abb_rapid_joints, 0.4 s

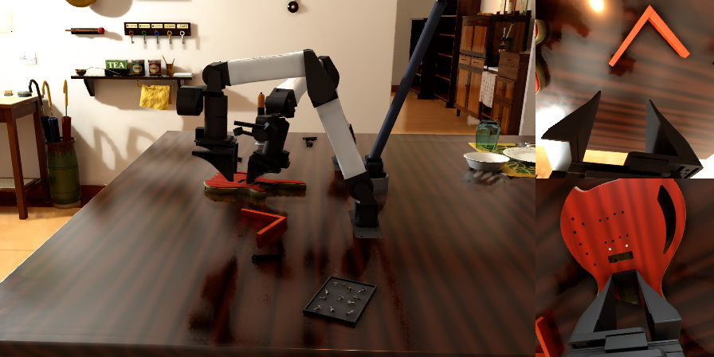R joints 57 35 80 61 104 -102, 371 30 803, 24 -7 -97, -36 -93 -2, 38. L joints 1 24 74 81 91 0, 400 297 889, 3 2 -100, 1 100 2, 75. Camera 263 1599 1262, 4 -96 -28, -100 -4 1
T_ROB_R: MoveAbsJ [57.3,35.4,79.9,60.6,104.1,-101.7], vmax, fine, tool0;
T_ROB_R: g_MoveTo 37.9;
T_ROB_L: MoveAbsJ [1.0,23.9,73.6,81.0,91.1,0.3], vmax, fine, tool0;
T_ROB_L: g_MoveTo 75.0;

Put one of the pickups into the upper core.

T_ROB_R: MoveAbsJ [57.3,35.4,80.4,59.9,104.2,-101.7], vmax, fine, tool0;
T_ROB_R: g_MoveTo 34.2;
